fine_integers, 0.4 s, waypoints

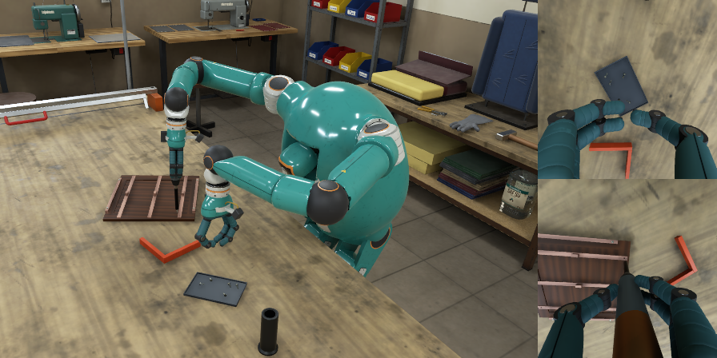R 432 -255 178, 7 3 -100, 35 93 5, 19, tips 0 -18 144, 12 17 146, -12 19 146. L 482 119 146, 8 8 -99, 97 23 10, 6, tips 0 12 129, 12 -11 131, -12 -11 130. Base. Camera 951 1044 890, -49 -73 -47, -84 54 5
43235,-25543,17844,5538,30247,644,1941,0,-1847,14367,1152,1724,14557,-1151,1883,14551,48161,11866,14556,19322,24589,1781,646,0,1239,12943,1151,-1130,13070,-1152,-1103,13031,0,0,0

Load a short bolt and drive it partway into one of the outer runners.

43217,-25525,17930,5536,30247,647,441,0,939,12871,1152,-543,13540,-1151,-520,13453,48654,13628,2924,15108,27533,-133,691,0,1275,12952,1152,-1123,13063,-1152,-1072,13026,-2,-15,0
